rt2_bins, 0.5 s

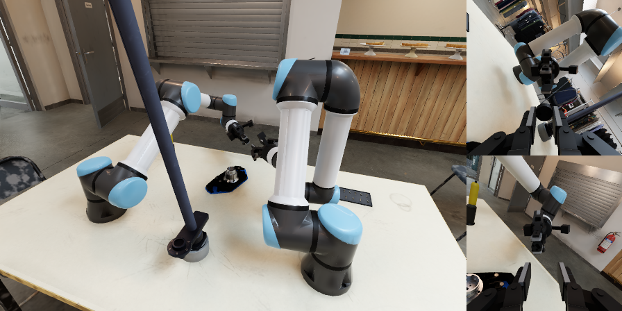R 450 -98 203, 77 62 -15, 62 -66 43, 35. L 533 -10 183, -78 -63 5, -26 39 88, 21. Camera -506 -309 682, 83 28 -48, 33 -94 1

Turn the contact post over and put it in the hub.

0 132 60 147 124 198 114 225 131 140 122 168 80 125 255
